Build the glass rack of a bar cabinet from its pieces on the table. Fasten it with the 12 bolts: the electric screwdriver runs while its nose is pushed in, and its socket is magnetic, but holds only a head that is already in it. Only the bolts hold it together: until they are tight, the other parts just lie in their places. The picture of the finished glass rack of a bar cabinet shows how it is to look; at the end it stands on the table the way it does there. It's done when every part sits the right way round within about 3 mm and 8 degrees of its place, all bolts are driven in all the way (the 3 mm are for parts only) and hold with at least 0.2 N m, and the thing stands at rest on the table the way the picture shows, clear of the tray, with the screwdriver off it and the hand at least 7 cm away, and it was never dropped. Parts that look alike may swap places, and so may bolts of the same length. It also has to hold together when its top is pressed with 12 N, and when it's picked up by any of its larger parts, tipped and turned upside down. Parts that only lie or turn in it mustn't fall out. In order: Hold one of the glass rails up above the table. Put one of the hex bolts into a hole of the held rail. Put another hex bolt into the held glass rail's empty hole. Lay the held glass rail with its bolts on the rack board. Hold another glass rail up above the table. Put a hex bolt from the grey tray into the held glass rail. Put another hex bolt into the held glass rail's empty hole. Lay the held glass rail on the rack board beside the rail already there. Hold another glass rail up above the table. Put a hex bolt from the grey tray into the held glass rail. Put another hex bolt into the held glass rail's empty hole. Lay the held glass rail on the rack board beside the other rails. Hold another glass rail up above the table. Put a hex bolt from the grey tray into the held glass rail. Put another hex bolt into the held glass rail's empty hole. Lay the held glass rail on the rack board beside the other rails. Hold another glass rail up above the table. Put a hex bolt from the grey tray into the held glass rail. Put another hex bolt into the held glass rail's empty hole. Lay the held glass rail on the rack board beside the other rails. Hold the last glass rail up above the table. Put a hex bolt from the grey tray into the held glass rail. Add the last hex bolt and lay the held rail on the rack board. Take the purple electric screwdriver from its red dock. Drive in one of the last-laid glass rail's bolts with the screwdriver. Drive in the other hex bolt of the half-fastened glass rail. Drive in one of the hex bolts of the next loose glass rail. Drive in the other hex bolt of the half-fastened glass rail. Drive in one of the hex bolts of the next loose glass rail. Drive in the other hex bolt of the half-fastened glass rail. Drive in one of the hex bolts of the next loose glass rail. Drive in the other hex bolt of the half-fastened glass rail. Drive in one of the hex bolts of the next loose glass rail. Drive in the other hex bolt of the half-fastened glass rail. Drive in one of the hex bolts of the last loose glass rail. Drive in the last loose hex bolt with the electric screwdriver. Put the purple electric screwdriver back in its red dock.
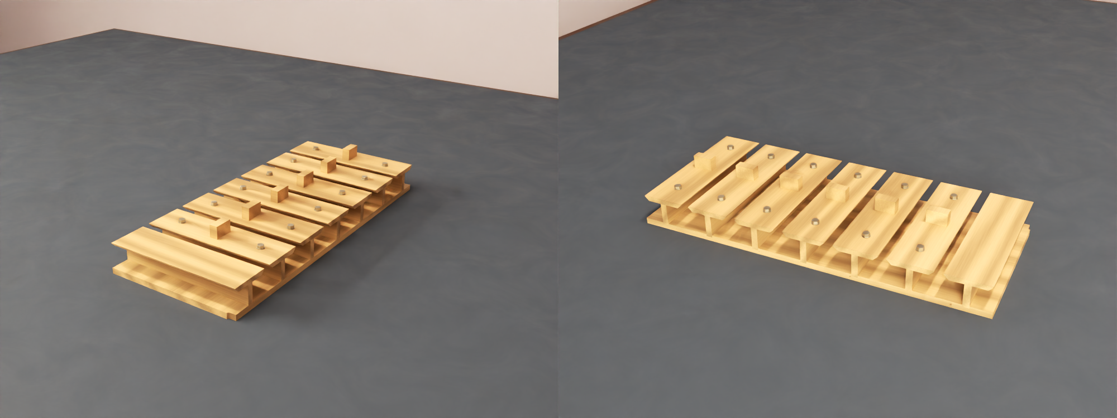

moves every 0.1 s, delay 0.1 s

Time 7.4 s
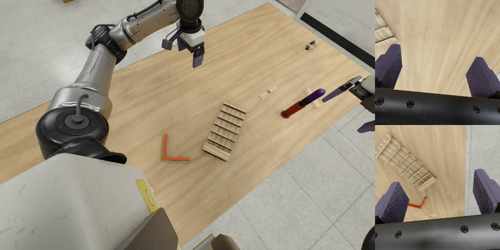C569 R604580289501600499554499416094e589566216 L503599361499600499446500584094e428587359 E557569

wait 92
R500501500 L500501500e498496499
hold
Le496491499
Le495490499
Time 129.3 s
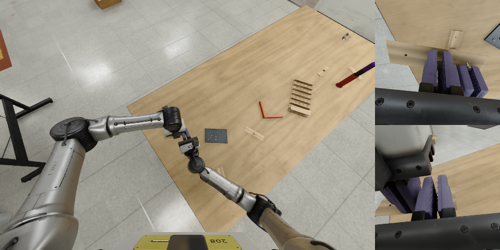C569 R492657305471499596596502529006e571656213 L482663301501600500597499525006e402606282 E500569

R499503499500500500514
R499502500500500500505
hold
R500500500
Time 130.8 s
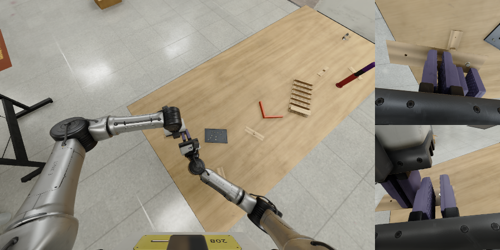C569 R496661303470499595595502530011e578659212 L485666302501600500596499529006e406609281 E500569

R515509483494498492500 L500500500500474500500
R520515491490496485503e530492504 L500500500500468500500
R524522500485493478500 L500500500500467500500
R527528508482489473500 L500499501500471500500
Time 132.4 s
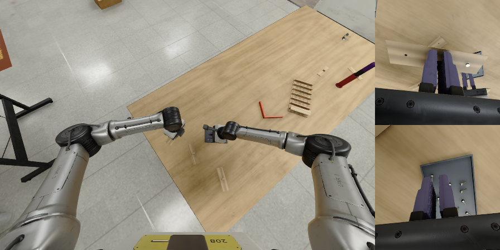C569 R537701309461592506502494600010e610611270 L485666302500600500557500582006e407615278 E500569

R506512501496494499500
R503508501498497500500
hold
R500501500
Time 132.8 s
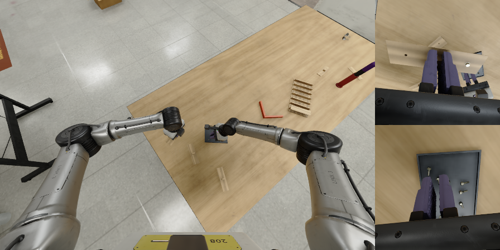C569 R536703308461592499495499600010e604610267 L482663301500600500559500581006e403612279 E500569

hold
hold
hold
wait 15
R497502500
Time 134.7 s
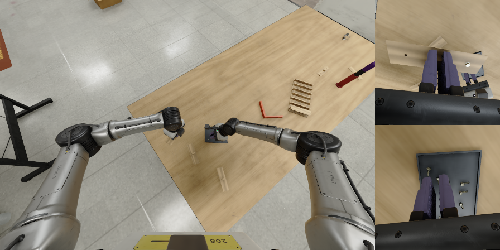C569 R535703308461592499495499600010e604610267 L482663301500600500559500581006e403612279 E500569

R492506499500499500500
R488508498500498499500
R487509498500498499500
R492508499
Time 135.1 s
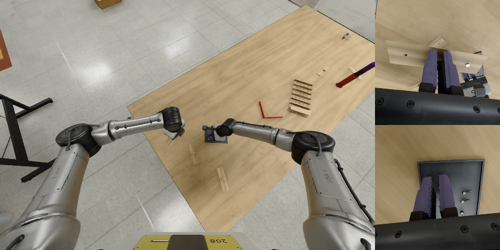C569 R531706308462592498493499600010e600612269 L482663301500600500559500581006e403612279 E500569

R496506499500499500500
R500504500
R500504501
hold
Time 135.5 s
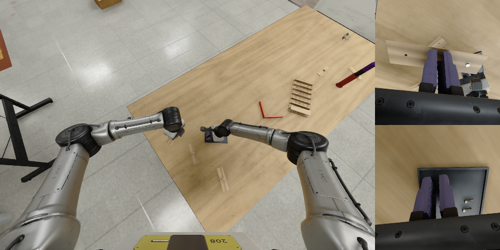C569 R530708307462592498492499600010e598614269 L482663301500600500559500581006e403612279 E500569

R499502500500500500497
hold
hold
R500500500500500500504
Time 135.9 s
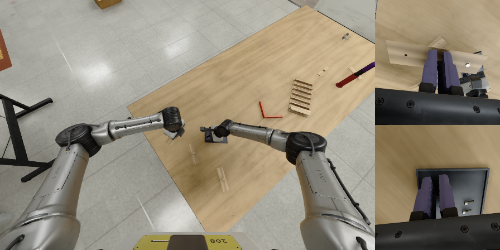C569 R530708307462592498492499600007e598614269 L482663301500600500559500581006e403612279 E500569

hold
R501497500
R501492500
R500491500
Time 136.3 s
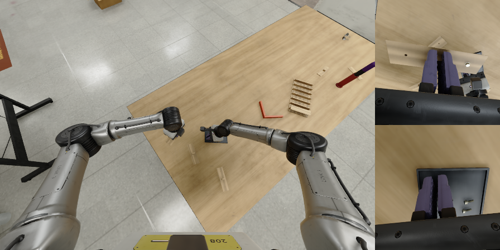C569 R530707307462592498492499600006e599613269 L482663301500600500559500581006e403612279 E500569

hold
hold
hold
hold
Re505531471
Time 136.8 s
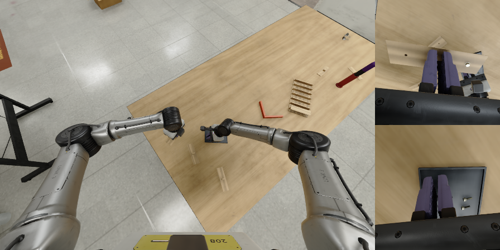C569 R530706307462592498492499600006e599613269 L482663301500600500559500581006e403612279 E500569

hold
hold
hold
hold
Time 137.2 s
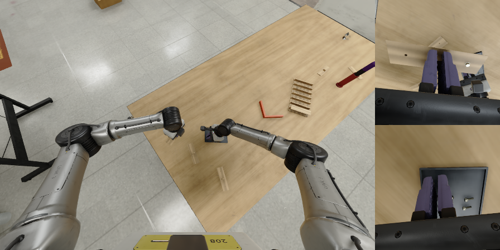C569 R530706307462592498492499600006e600620262 L482663301500600500559500581006e403612279 E500569

hold
hold
hold
hold
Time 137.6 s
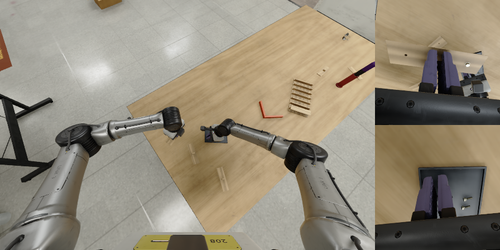C569 R530706307462592498492499600006e600620262 L482663301500600500559500581006e403612279 E500569

hold
hold
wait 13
R499497499501502501500
R496494499503504501500
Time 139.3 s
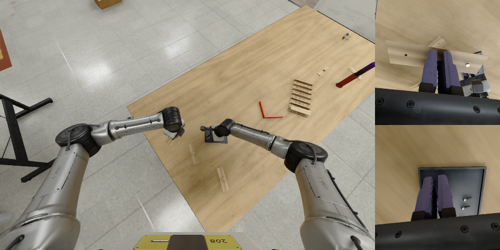C569 R530706307462592498493499600006e600620262 L482663301500600500559500581006e403612279 E500569

R492491497505508501500
R486488495508512503500
R480484493511517505500
R475481492513521507500
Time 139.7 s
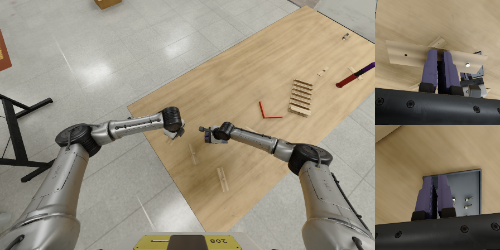C569 R528703307459590515508488599006e608624260 L485666302500600500557500582006e407615278 E500569

R471479490515524510500
R469477489517526513500
R468475487519528515500
R467474486519529516500
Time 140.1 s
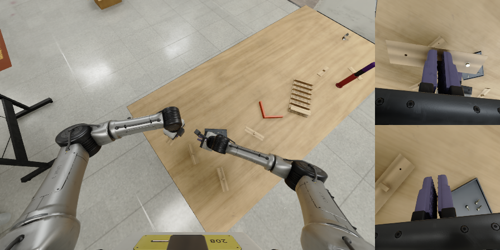C569 R516693303456575550546471584006e606639243 L485666302500600500557500582006e406615278 E500569

R465471485520529518500
R464468485521529519500
R467468483521527519500
R469469482521524518500
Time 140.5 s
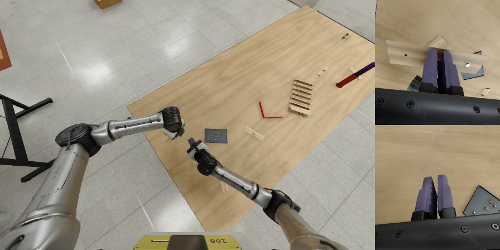C569 R498677295469544584583470547006e580654210 L482663301500600500559500581006e403612279 E500569

R470471481520521517500e435513439
R469473481520519516500e447506464
R468473482520517515500e460503488
R469472484522515515500
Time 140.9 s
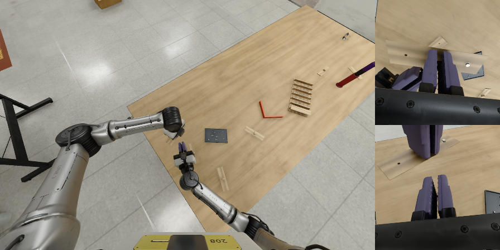C569 R485665287489512599597482514006e557658194 L482663301500600500559500581006e403612279 E500569

R472473489522512515500
R477479498518508512500
R484485508513505508500
R492492517507502504500
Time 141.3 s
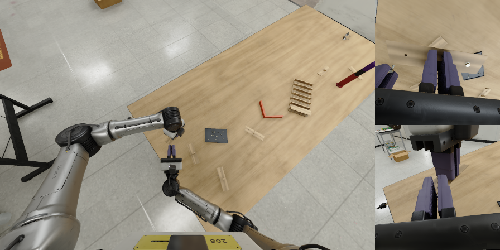C569 R476656286502485599600498497007e545658199 L482663301500600500559500581006e403612279 E500569

R496497519
R499499515
R499500509
R500500504500500500500
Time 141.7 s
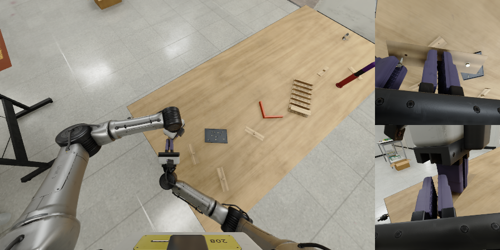C569 R478658293501483599600499499006e549661206 L485666302500600500557500582006e407615278 E500569

hold
hold
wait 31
R500501500
R500502500501500500500
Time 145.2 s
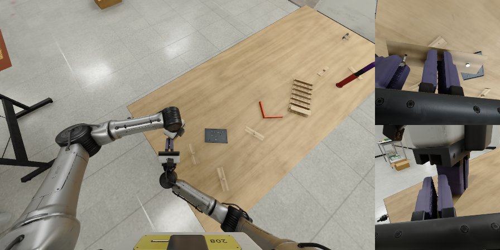C569 R475655292503483599600499497006e543658204 L482663301500600500559500581006e403612279 E500569

hold
R500501500501500500500
R499501500501500500500
hold
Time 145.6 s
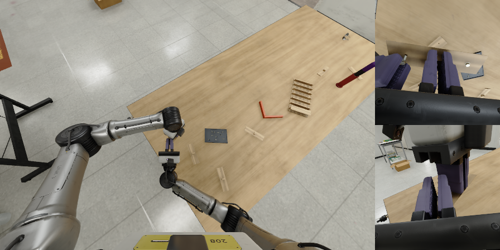C569 R475656292503482598600499497006e543658205 L482663301500600500559500581006e403612279 E500569

R500500500
hold
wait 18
R500501500
R500502500
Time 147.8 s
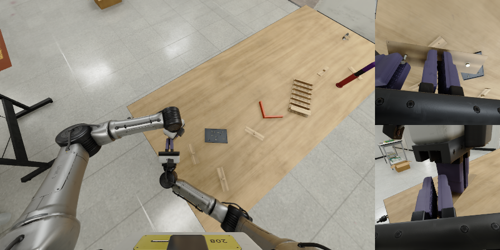C569 R475656292503481598600499497006e543658205 L482663301500600500559500581006e403612279 E500569

hold
R500501500
hold
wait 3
Re503500505
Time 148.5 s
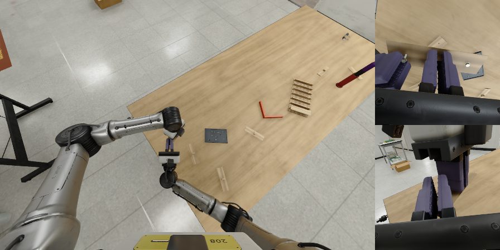C569 R475656292503481598600499497006e543658205 L482663301500600500559500581006e403612279 E500569

hold
R500500500
hold
hold
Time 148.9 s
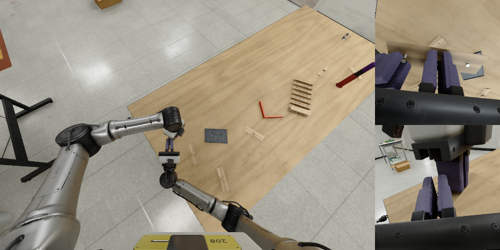C569 R479659293501481598600499499006e549661208 L485666302500600500557500582006e407615278 E500569

hold
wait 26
R500501500
R499501500500500500514
R499501500500500500505
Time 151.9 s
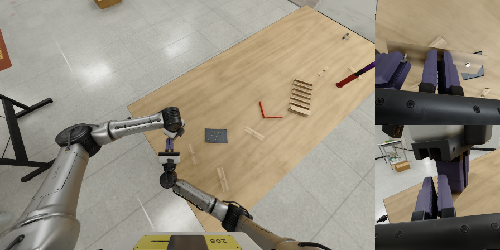C569 R475657292503481598600499497006e544658206 L482663301500600500559500581006e403612279 E500569

hold
R500500500
R500499499
R501499496
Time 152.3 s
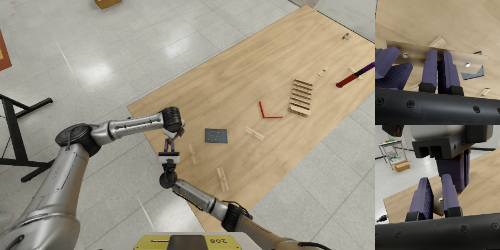C569 R475657292503481598600499497011e544658206 L482663301500600500559500581006e403612279 E500569

R501499491
R501499485
R503500481499499501500
R509501480495497503500
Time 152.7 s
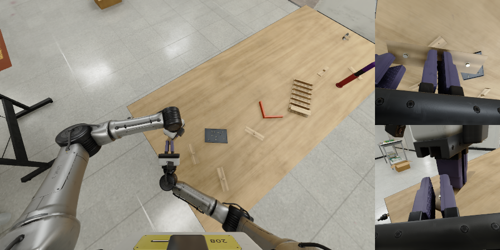C569 R479659288501481598600499499011e551661204 L485666302500600500557500582006e407615278 E500569

R517502482491494504503
R527503488486491507500
R535505494482489509500
R541506498478487511496
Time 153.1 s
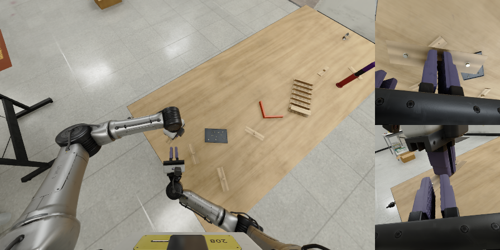C569 R487660282491497600599508509014e565661195 L485666302500600500557500582006e407615278 E500569

R544506500476486512500e558490494
R546505501476487512500
R547505502475488510506e571481522
R547505500475489507500
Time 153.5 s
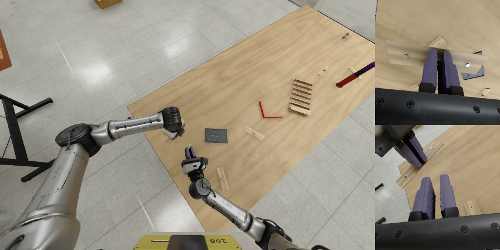C569 R502660281473527592594529519010e586652193 L482663301500600500559500581006e403612279 E500569

R548505499475491504500
R549507498474493501500e567458534
R551508498473494498500
R553508499473496494500
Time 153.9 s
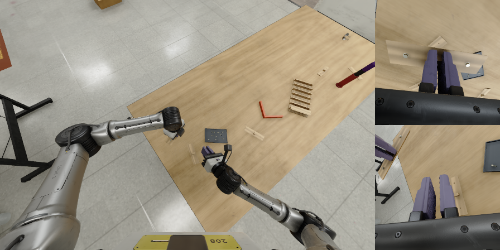C569 R522662280459556572589541518010e614635206 L482663301500600500559500581006e402612279 E500569

R553508500473498490500
R552506500473499487500
R552505501473499484500
R553504500473500481500
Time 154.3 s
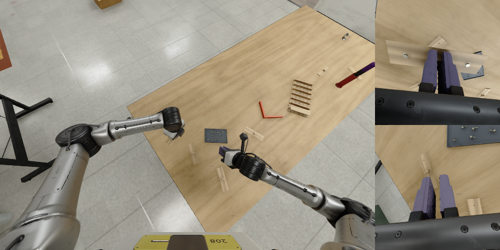C569 R544665279467584544594533506010e630617218 L482663301500600500559500581006e402612279 E500569

R551503499474500480500
R546503499477500481500
R539503500481501484500
R528503500487501488500
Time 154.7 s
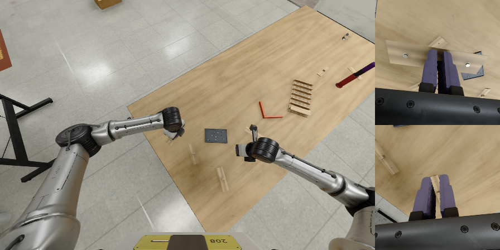C569 R564666278491599511600509499010e633609224 L482663301500600500559500581006e403612279 E500569

R518502500492500492500
R508501500496500496500
R503501500
hold
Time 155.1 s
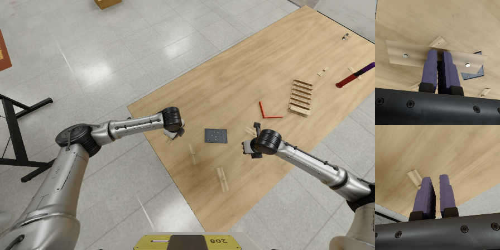C569 R571666278500600501600500499010e633608226 L482663301500600500559500581006e403612279 E500569

hold
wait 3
B502497497
B506492492
B510487486
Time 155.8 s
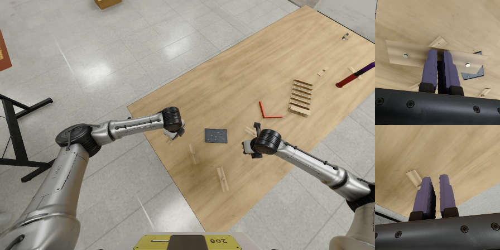C569 R571667278500600501600500498010e635608225 L482663301500600500559500581006e405612280 E500569

R502499502500500499500 B513482480
B517478475
B521473471
B525469466
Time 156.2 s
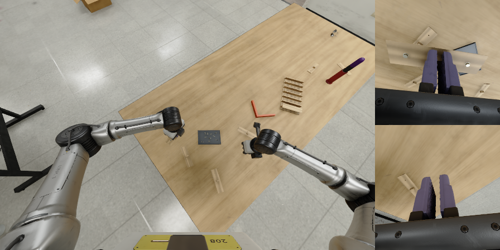C569 R573670286501600500600499499010e635612235 L484667309500600500558500581006e405616286 E500569

B530465462
B534462458
B538460454
B543458451
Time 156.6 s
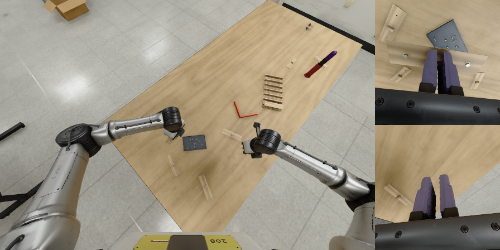C569 R583668283501600501600499497010e647610230 L494665307500600500559500580006e418614289 E500569

B547457448
B551456446
B555456444
B559458443
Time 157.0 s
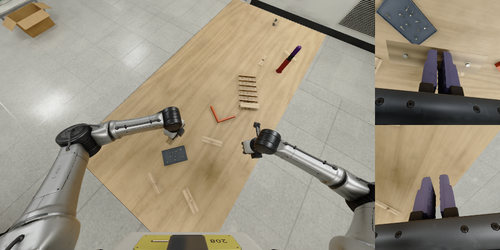C569 R579669282501600501600499499010e641611231 L489666305500600500558500581006e411615282 E500569

B562459442
B564461441
B566464441
B567468441
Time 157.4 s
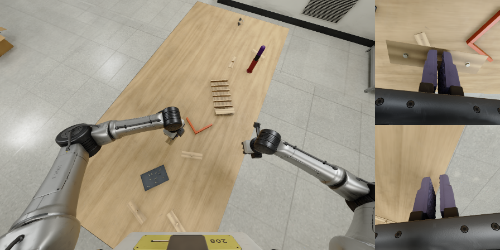C569 R585668284501600501600499495010e647610231 L496665310500600500561500579006e420614295 E500569

B567471443
B566474444
B564478446
B561483449
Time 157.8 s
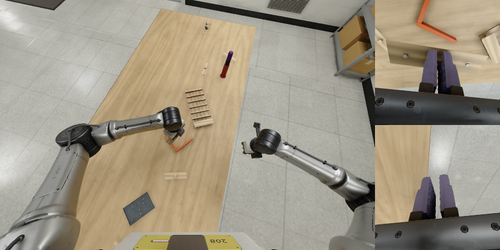C569 R584670284501600501600499497010e647612232 L495666309500600500560500580006e418616292 E500569

B557486452
B553488456
B549491459
B544494463
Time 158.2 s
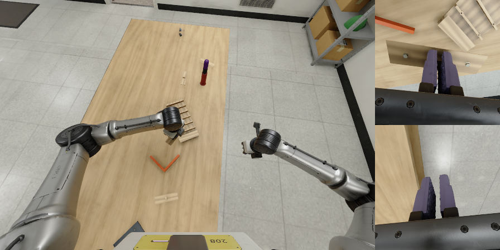C568 R581667287501600501600499497010e643609234 L492664311500600500560500580006e414613293 E500569

B538496467
B532497473
B526498478
B520499483
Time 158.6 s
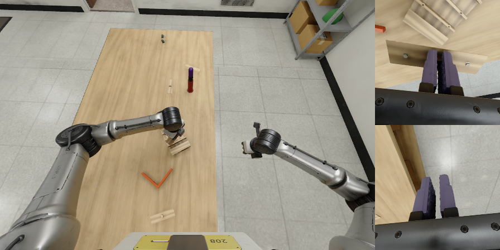C569 R574667282501600501600499499010e637609231 L485664305500600500558500581006e407613283 E500569

B514500487
B508500493
hold
hold
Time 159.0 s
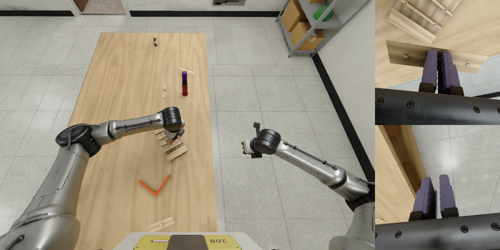C569 R574669280501600501600499501010e637611230 L484666301500600500557500582006e406615277 E500569

R500500499
hold
hold
hold
